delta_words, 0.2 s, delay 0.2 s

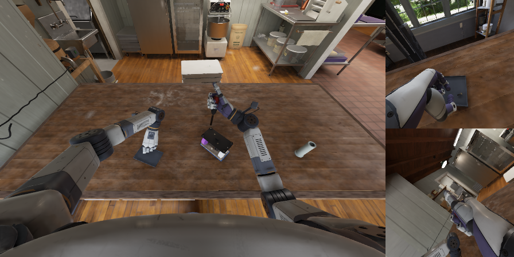R 48 372 451, -98 -18 -10, -8 -16 98, 0, tips 68 94 80, 22 39 72, 5 32 59, -11 30 56, -28 38 68. L -278 669 376, -38 92 -1, -5 -1 100, 3, tips 18 -34 106, 18 -59 108, 7 -43 74, -10 -41 66, -21 -39 59. Base. Head 0 52. Camera 697, 0 79 61, 100 0 0

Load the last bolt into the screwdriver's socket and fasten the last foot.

R right 0 tipaway 0t497502500i500500498m500502498r500501497l499501499 L left 6 down 6 near 1 cw 1 open 1t500500500i500500500m500500500r500500500l500500500 B500500500 E500500
